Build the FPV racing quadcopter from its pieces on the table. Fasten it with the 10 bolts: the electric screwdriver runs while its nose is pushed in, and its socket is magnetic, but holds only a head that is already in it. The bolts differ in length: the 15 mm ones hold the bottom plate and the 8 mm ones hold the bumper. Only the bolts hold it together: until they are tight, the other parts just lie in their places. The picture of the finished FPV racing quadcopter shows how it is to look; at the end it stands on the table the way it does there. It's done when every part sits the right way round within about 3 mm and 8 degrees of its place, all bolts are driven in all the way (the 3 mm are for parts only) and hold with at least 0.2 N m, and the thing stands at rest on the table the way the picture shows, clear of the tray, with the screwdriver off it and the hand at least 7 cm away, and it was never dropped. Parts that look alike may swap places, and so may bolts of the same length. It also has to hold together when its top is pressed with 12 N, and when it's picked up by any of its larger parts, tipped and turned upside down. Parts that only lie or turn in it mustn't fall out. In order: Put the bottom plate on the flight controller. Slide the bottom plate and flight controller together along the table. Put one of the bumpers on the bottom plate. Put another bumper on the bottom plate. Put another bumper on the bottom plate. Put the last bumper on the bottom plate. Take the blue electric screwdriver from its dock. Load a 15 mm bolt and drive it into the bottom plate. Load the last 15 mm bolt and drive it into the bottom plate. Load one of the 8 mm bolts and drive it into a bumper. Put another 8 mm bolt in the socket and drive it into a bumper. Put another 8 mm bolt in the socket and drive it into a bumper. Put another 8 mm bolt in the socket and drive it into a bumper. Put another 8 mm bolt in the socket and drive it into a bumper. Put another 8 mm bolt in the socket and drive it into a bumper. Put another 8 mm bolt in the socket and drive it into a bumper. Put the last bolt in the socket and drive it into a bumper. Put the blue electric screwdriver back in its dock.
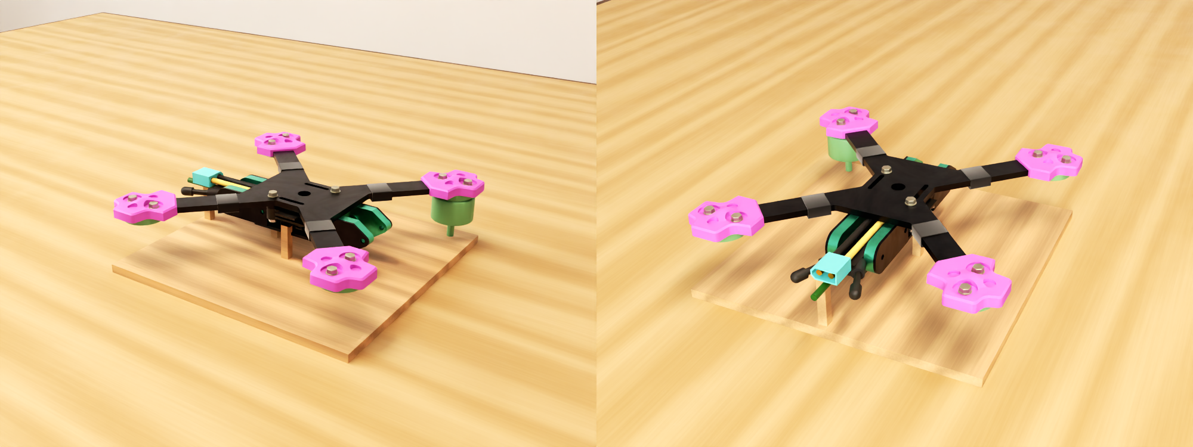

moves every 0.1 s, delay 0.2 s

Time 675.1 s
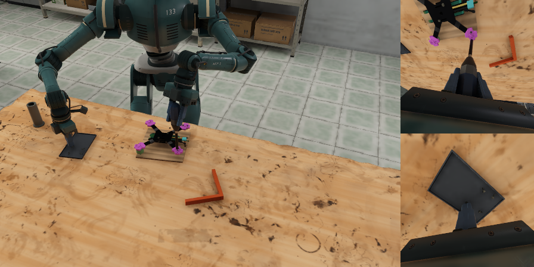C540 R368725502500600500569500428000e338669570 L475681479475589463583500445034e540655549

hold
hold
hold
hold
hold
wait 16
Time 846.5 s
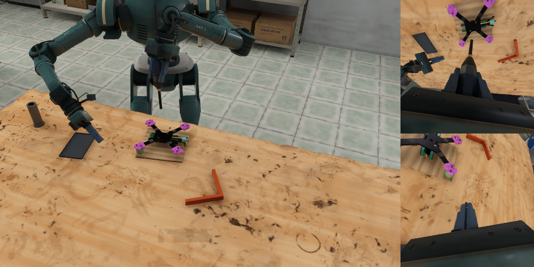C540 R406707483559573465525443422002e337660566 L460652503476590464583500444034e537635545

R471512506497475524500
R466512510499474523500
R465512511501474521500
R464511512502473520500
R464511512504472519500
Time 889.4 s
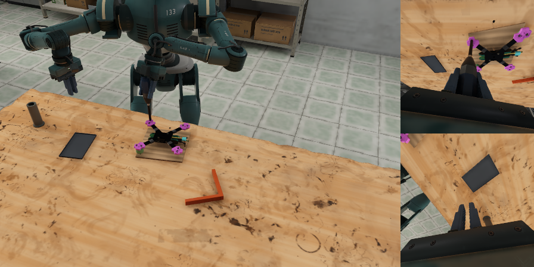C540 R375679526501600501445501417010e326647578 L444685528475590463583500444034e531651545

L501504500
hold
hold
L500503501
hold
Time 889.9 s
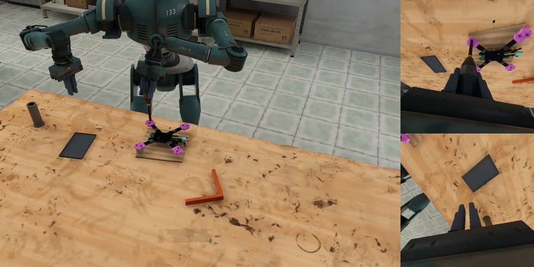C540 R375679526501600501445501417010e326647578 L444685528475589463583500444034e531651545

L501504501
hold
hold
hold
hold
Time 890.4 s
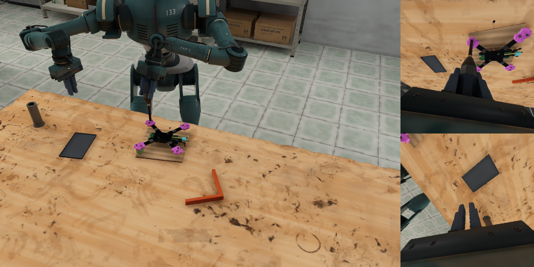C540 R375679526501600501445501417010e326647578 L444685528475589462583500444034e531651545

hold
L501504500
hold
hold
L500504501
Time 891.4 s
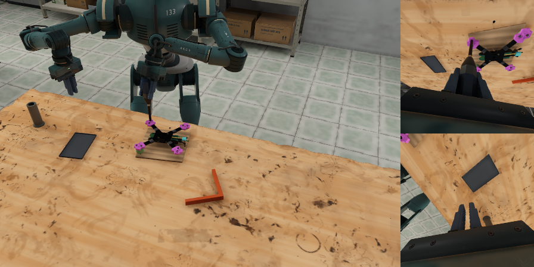C540 R375679526501600501445501417010e326647578 L444685528475589462583500444034e531651545

hold
hold
hold
hold
L500504501
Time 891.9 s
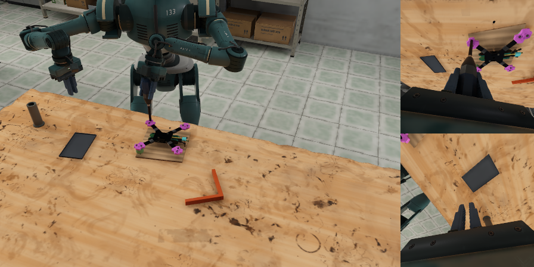C540 R375679526501600501445501417010e326647578 L444686528475589462584500445034e531651545

hold
hold
hold
hold
Le485553510
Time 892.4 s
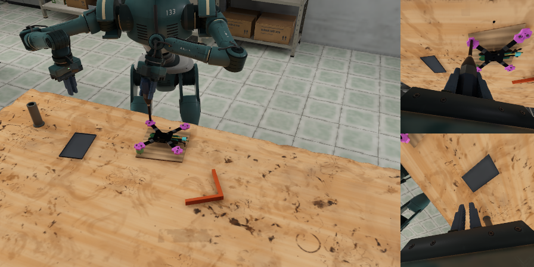C540 R375679526501600501445501417010e326647578 L444686528475589462583500445034e531651545

hold
hold
hold
hold
hold
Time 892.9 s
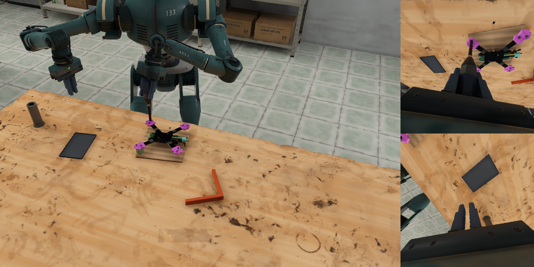C540 R375679526501600501445501417010e326647577 L444686528476589463583500445034e527664547

hold
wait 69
L500503500
L499501500500500499500
L497499501499500497500
L493500504496500494500
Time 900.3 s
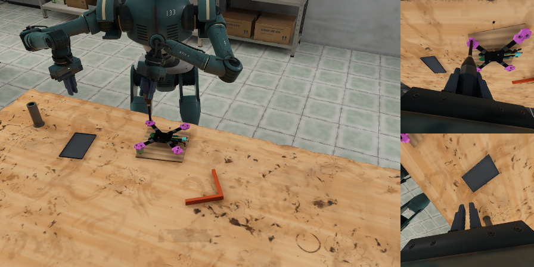C540 R375679526501600501445501417010e326647578 L444686528476590463583500444034e527664547

L485501509491500488500e470476488
L479503513488500482500e455460484
L477505514487500481500e448457489
L481504512488500484500e451462496
L488499507493501491500e470473499
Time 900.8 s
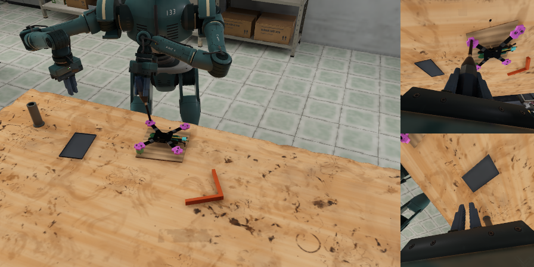C540 R375679526501600501445501417010e326646578 L437686532497586450580472447034e507649541

Re500501499 L496490502499501498500e491479500
L499474497504500505500e510469499
L500462494507500511500e522457500
L500458493509500513500e528465501
L499456492510500514500
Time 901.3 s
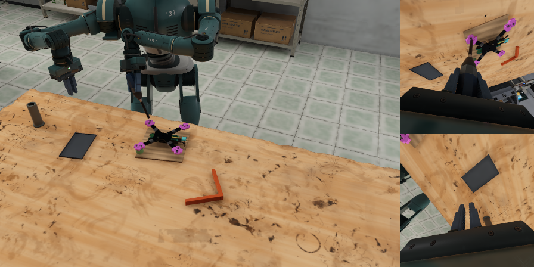C540 R375679526501600501445501417010e325646578 L432679534502584446578465448034e504631541

L499457492509500514500
L499459492508500513500
L499467494506500510500
L499478495504500507500e508495502
L500490497
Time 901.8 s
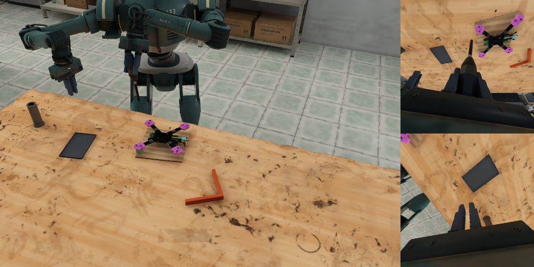C540 R375679526501600501445501417010e325645578 L432658530481590460583493445034e515626541

hold
L500499501
hold
hold
hold
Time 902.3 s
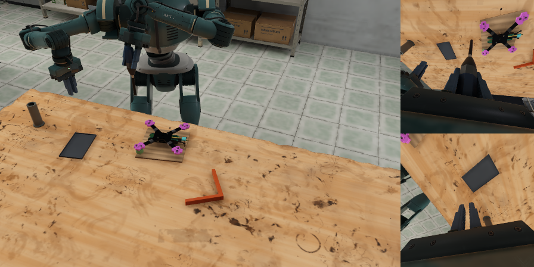C540 R375679526501600501445501417010e325646578 L432653529475590463583500444034e517625542

hold
L500499500
B498497500
B495493500
B492487500
B488482500
B485477500
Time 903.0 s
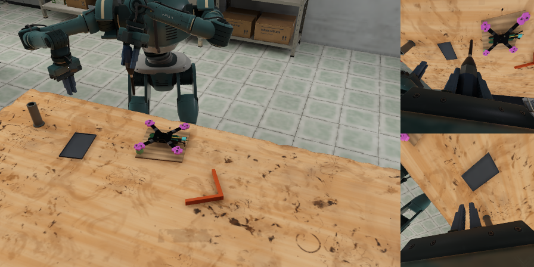C540 R373679527501600501445501417010e322646579 L429653530475590463583500444034e514625544

B482474499
B480470499
B479468500
B478466500
B477465500
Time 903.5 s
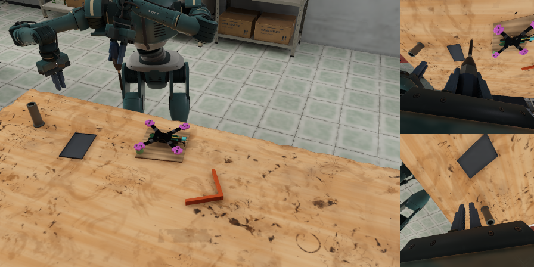C540 R357679537501600501445501417010e307646589 L413653540475590463583500444034e498625553

B477465499
B476464499
B477466500
B479468500
B481471500
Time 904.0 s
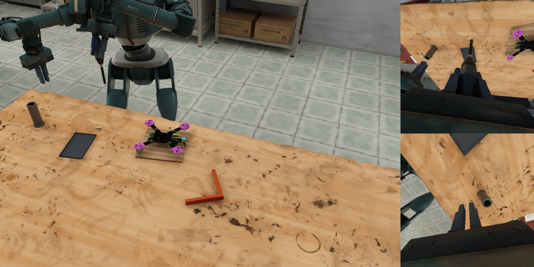C540 R338679548501600501445501417010e291646599 L395653551475590463583500444034e482625563

B483474500
B486479499
B489484499
B493489500
B496493500
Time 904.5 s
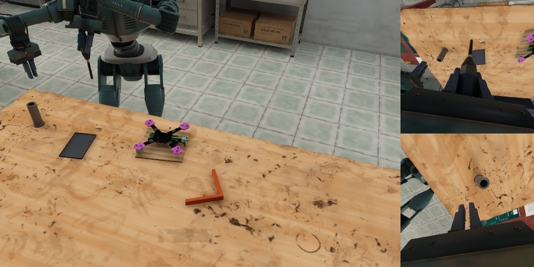C540 R323679557501600501444501417010e275646609 L380653560475590463583499444034e466625572

B499497498
B500500488
B500501472
B500500455
B500499444
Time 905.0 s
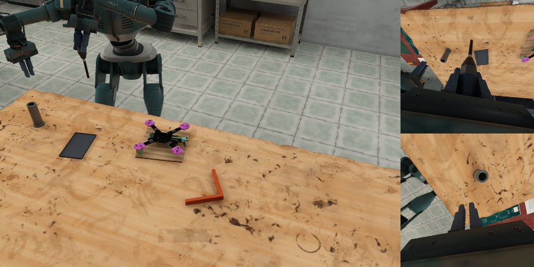C540 R317679562501600501441501419010e270646616 L374653562474590464581500441034e459625572

B500500437
B499500433
B499500435
B500500441
B500500453
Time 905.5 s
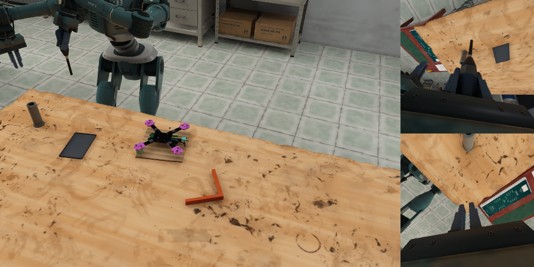C540 R298679581501600501425501434010e263646641 L353653570467590470566500425034e441625562

B500500466
B500500481
hold
hold
hold
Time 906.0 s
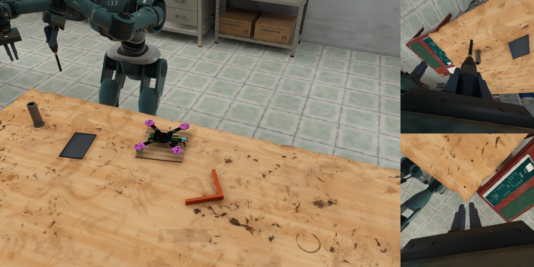C540 R288679596501600500417501445010e262646663 L341653577463590475555500417034e424625556

hold
hold
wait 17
L499499499
L496501492
L491504484
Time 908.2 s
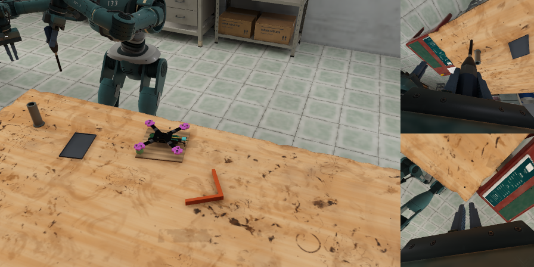C540 R288679596501600500417501444010e262646663 L341653576463590475555500417034e424625556

L484507471
L478508462500499500500
L476509460
L476509461
L475509460
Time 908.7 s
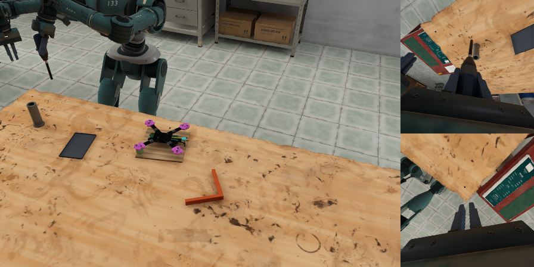C540 R288679595501600500417501444010e262646663 L332657560464590475556500417034e421629556

L477509461
L483507470500499500500
L490504481e492499504
L495500492
hold
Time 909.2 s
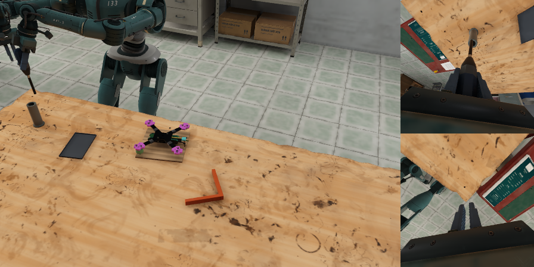C540 R288679595501600500417501444010e262646663 L321662542464590475557500418034e414631559

hold
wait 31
L500500500
L499503497
L497506494
L493511492500500501500
